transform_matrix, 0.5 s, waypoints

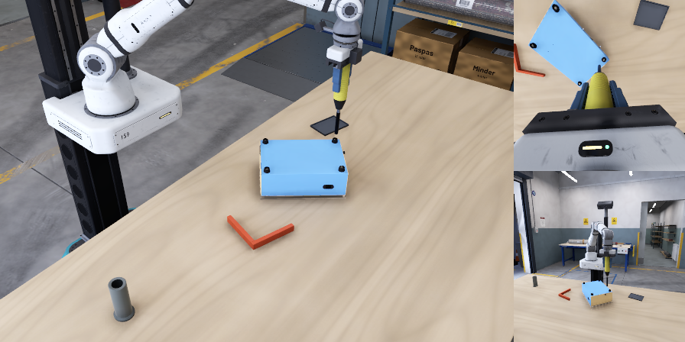R 636 375 300, 0 0 -100, -4 100 0, 38. Base. Camera 1318 -759 978, -53 60 -60, 75 66 0
matrix: -0.999 -0.045 -0.003 0.636 -0.045 0.999 0.000 0.375 0.003 0.000 -1.000 0.300; gripper: 0.038
base: 0.000 0.000 0.000

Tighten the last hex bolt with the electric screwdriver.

matrix: -0.999 -0.045 -0.004 0.700 -0.045 0.999 -0.001 0.301 0.004 -0.001 -1.000 0.332; gripper: 0.028
